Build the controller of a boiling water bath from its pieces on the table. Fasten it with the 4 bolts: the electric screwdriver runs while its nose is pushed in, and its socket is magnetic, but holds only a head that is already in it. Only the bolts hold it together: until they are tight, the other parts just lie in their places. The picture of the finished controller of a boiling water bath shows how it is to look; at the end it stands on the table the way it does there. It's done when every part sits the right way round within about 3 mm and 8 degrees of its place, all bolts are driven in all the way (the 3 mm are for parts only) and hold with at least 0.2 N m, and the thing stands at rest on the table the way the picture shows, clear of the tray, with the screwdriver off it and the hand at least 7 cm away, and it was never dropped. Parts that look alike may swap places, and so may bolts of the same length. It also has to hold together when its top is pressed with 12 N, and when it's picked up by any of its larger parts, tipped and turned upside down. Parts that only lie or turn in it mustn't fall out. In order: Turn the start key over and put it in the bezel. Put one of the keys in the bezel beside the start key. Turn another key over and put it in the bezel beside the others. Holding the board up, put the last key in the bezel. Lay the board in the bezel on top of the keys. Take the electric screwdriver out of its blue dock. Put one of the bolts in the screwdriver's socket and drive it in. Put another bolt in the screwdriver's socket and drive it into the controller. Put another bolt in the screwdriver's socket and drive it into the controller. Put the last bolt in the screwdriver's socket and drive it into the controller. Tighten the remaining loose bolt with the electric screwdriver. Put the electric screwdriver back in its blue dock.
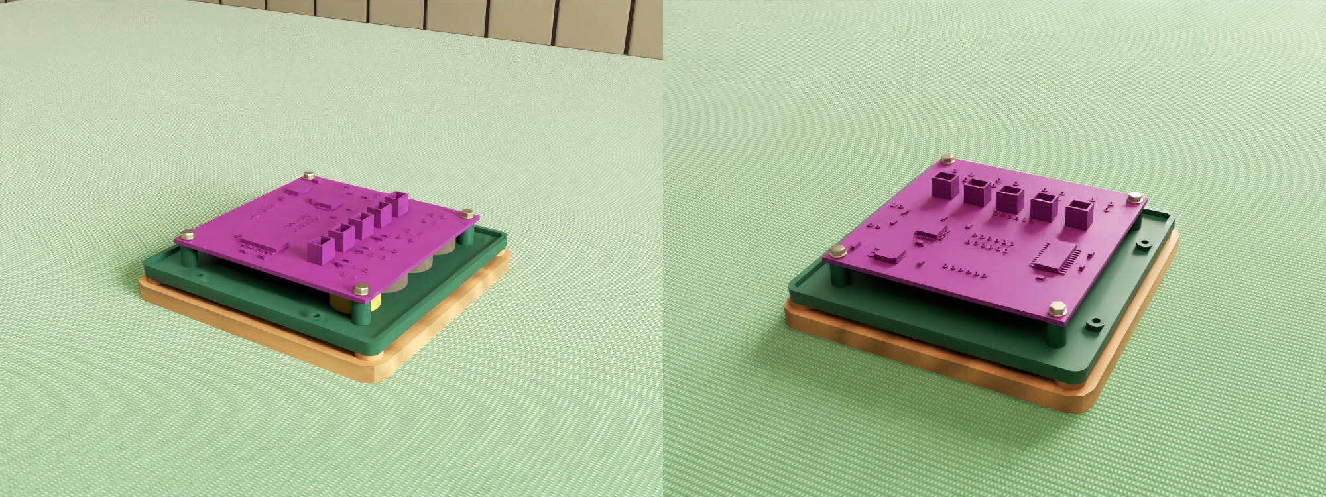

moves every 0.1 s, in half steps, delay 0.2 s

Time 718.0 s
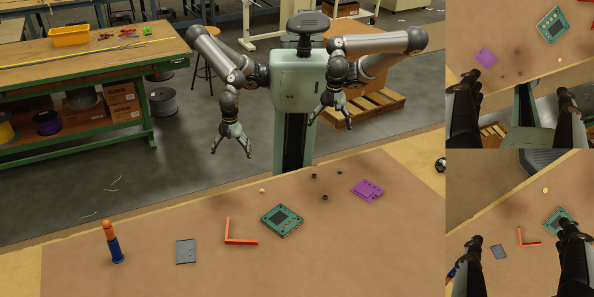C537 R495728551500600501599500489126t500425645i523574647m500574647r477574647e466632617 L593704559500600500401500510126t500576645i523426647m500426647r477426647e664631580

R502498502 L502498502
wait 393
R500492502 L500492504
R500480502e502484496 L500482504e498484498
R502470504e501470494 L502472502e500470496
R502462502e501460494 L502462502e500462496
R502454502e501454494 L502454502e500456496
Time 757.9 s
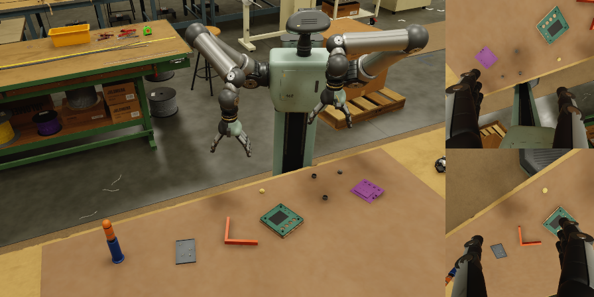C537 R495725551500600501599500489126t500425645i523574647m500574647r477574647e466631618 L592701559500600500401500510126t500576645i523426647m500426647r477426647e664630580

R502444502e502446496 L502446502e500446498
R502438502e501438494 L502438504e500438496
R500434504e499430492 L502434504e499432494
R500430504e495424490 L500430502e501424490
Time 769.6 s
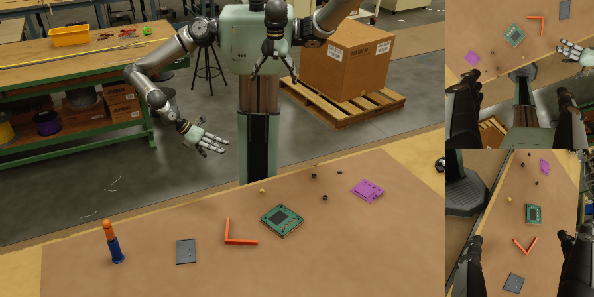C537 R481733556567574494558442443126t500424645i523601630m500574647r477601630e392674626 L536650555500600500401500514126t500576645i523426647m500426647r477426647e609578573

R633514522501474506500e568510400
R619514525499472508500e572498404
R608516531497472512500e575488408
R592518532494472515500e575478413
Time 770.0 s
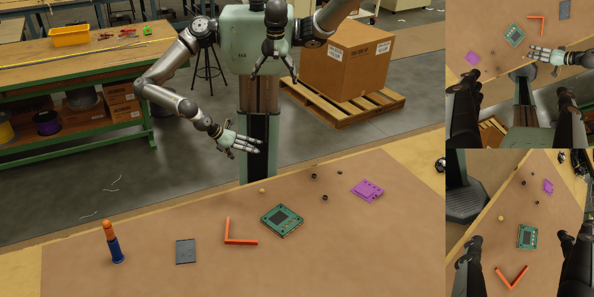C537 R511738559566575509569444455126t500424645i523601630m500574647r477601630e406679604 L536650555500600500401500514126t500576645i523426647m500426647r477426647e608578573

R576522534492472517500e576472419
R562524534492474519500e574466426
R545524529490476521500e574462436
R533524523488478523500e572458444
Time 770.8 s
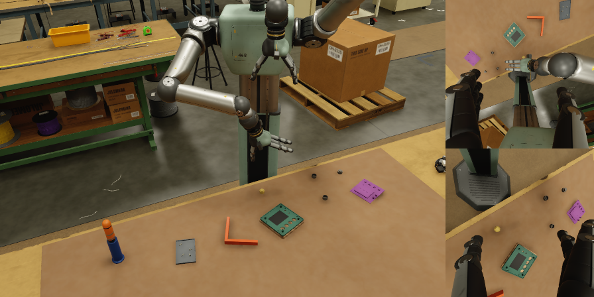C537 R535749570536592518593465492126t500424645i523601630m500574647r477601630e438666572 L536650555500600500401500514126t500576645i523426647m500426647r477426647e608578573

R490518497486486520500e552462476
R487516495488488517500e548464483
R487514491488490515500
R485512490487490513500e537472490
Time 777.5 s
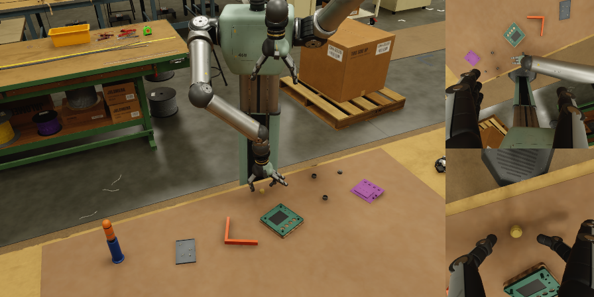C537 R530792566506600502598494516065t500451645i523601631m500534635r477601631e468672569 L537650555500600500401500514126t500576645i523426647m500426647r477426647e609578573

Rt500509488m500497499
Rt500509490m500498500
Rt500509493
Rt500503502m500496499
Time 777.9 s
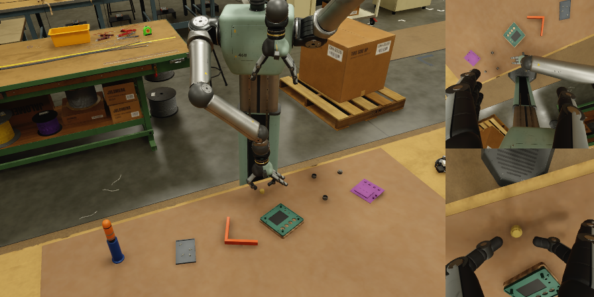C537 R530792566506600501598494516048t500463636i523601631m500528631r477601631e468672569 L537650555500600500401500514126t500576645i523426647m500426647r477426647e609578573

Rt500502503i500499500m500488495r500499500
Rt500508500i500496503m500481491r500496503
Rt500513494i500494505m500480490r500494505
Rt500502497i500507493m500510504r500507493
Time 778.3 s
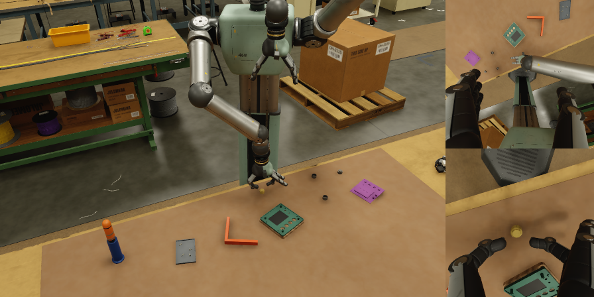C537 R530792566506600501598494516035t500469631i523600632m500522629r477600632e468672569 L537650555500600500401500514126t500576645i523426647m500426647r477426647e609578573

Rt500497499i500509492r500509492
hold
Ri500505496r500505496
Ri500503498r500503498
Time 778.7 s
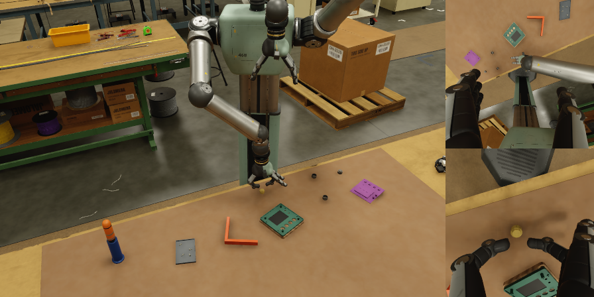C537 R530792566506600501598494516029t500474629i523598633m500522629r477598633e468672569 L537650555500600500401500514126t500576645i523426647m500426647r477426647e609578573

Ri500504497r500504497
Ri500502498r500502498
hold
hold
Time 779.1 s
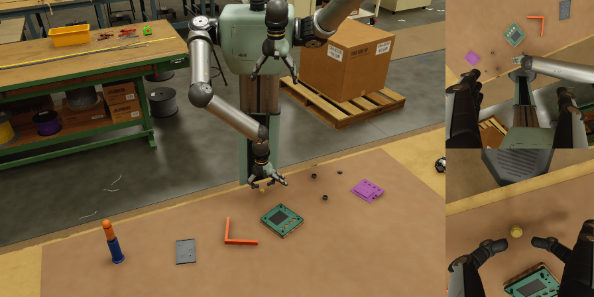C537 R530792566506600502598494516035t500472628i523602630m500526630r477602630e468672569 L537650555500600500401500514126t500576645i523426647m500426647r477426647e609578573

hold
R498500502
R498512502
R498524502
R498528502
R498526502e497530512
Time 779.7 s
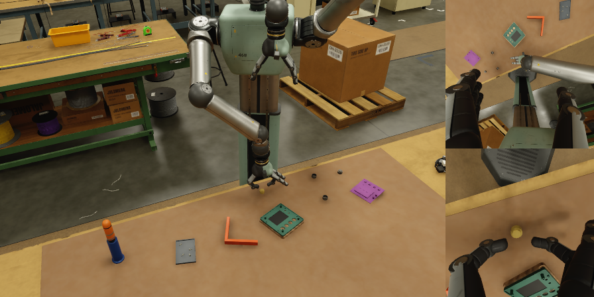C537 R530792566506600501598494516036t500472629i523603629m500526630r477603629e468672569 L537650555500600500401500514126t500576645i523426647m500426647r477426647e609578573

R498520502
R496514502
R500506502
hold
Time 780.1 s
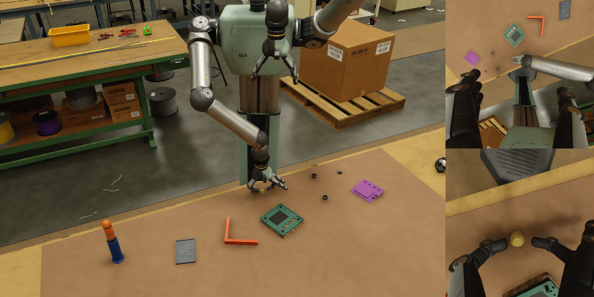C537 R529798566506600502599494516036t500472629i523603629m500526630r477603629e469678571 L537650555500600500401500514126t500576645i523426647m500426647r477426647e609578573

hold
R498498502t500502500m500499500
Rt500505500m500496500
Rt500505500
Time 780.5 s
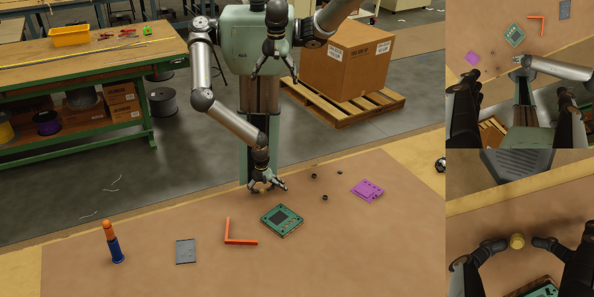C537 R529800566506600502598494516036t500472629i523603629m500526630r477603629e469678571 L537650555500600500401500514126t500576645i523426647m500426647r477426647e608578573

Rm500496500
Rt500503500m500496500
Rm500496500
Rt500503500m500496500
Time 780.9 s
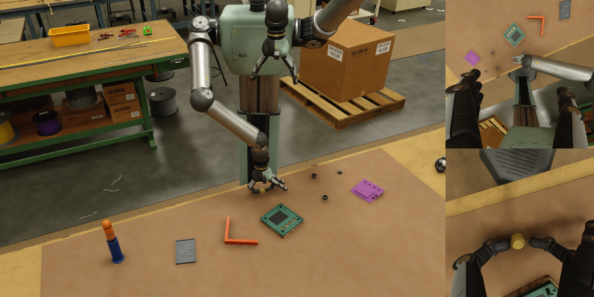C537 R529800566506600502598494516027t500477629i523603629m500521630r477603629e469678571 L537650555500600500401500514126t500576645i523426647m500426647r477426647e608578573

Rt500503500m500496501
Rt500504500m500496501
Rt500499500m500499500
Rt500501499i500498502m500497498r500498502
Rt500502498i500494505m500494496r500494505
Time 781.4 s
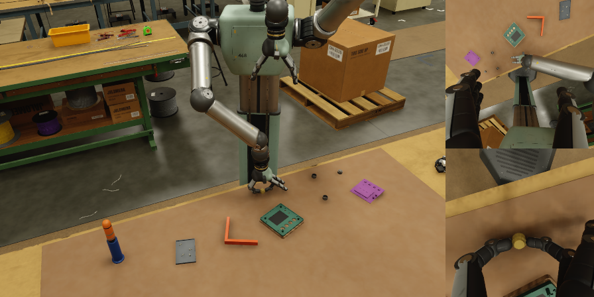C537 R529799566506600502598494516020t500480629i523603629m500517631r477603629e469678571 L537650555500600500401500514126t500576645i523426647m500426647r477426647e608578573

Rt500503498
Rt500504498i500494505m500494498r500494505
Ri500494505r500494505
R498494502i500494505r500494505
R500488500i500493505r500493505
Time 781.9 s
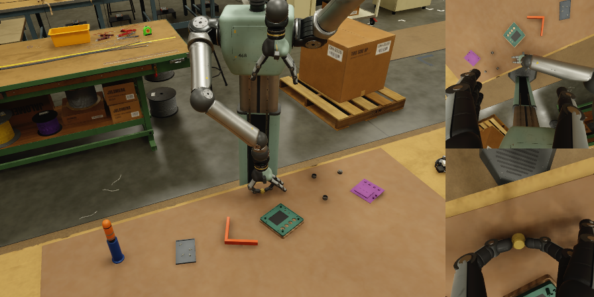C537 R529799566506600502598494516018t500480628i523597634m500515629r477597634e469678571 L537650555500600500401500514126t500576645i523426647m500426647r477426647e608578573

R500480500t500504499
R500474502m500494498
R498474502i500497501r500497502
R496482502t500504498i500497502
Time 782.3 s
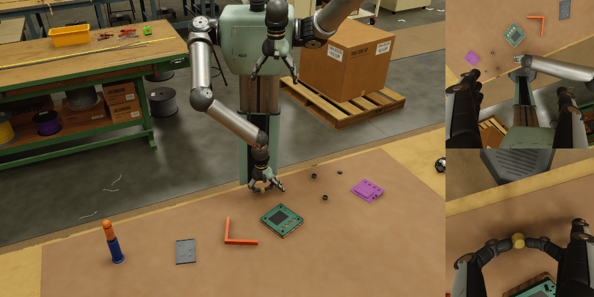C537 R529797566506600501598494516017t500480629i523590640m500515630r477590640e468677571 L537650555500600500401500514126t500576645i523426647m500426647r477426647e608578573

R498490500i500496502m500494497
Ri500495502
Ri500498501
Ri500496502r500501499
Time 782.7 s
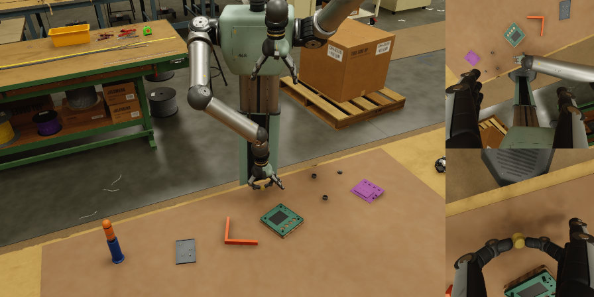C537 R529793566506600501598494516017t500480629i523586642m500515631r477587641e467675570 L537650555500600500401500514126t500576645i523426647m500426647r477426647e609578573

Ri500496502
Ri500497501r500499500
Ri500498501r500497501
Ri500498501r500496502
Rr500495502
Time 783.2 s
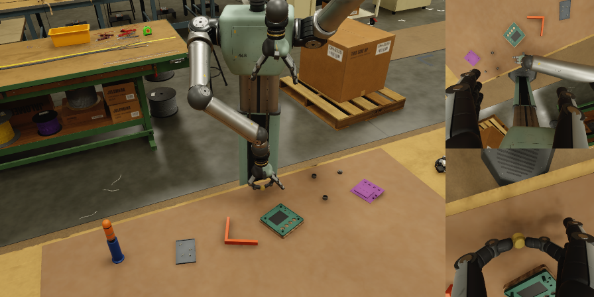C537 R529793566506600502598494516017t500480629i523579645m500515631r477585642e467675570 L537650555500600500401500514126t500576645i523426647m500426647r477426647e609578573

Rr500495502
Rr500495502
R498498502
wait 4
Rm500493496
hold
hold
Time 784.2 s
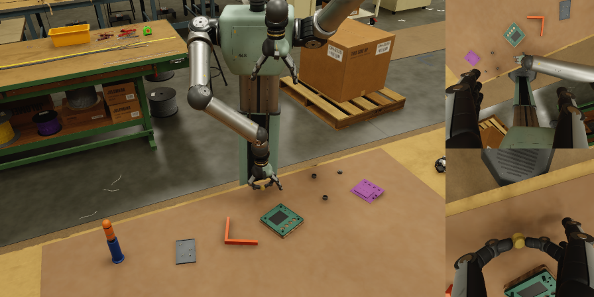C537 R529793566506600502598494516017t500480629i523578645m500515631r477578645e467675570 L537650555500600500401500514126t500576645i523426647m500426647r477426647e609578573

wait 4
Rt500504499
hold
hold
hold
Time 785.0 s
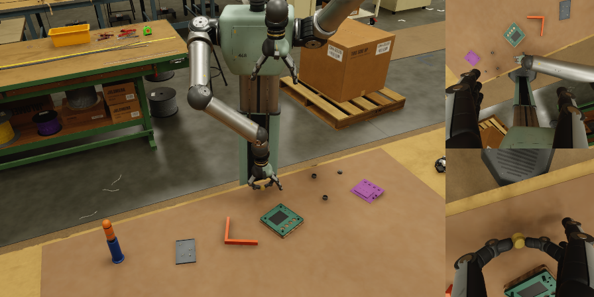C537 R529793566506600502598494516017t500480629i523578645m500515630r477578645e467675570 L537650555500600500401500514126t500576645i523426647m500426647r477426647e609578573

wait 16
Rm500494497
hold
Rt500504498
hold
hold
hold
hold
Li500495498r500495498
Li500485492r500485492
Li500483491r500483491
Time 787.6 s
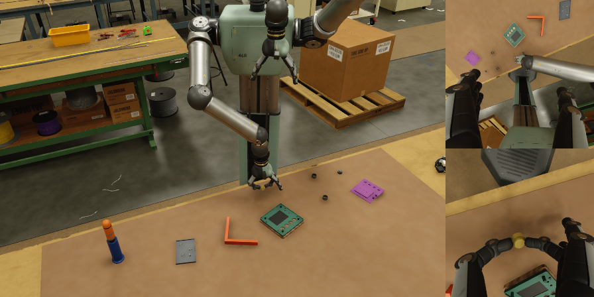C537 R529793566506600502598494516017t500480629i523578645m500515630r477578645e467675570 L537650555500600500401500514126t500576645i523426647m500426647r477426647e609578573

Li500478486r500478486
Li500484489r500484489
Li500490492r500490492
hold
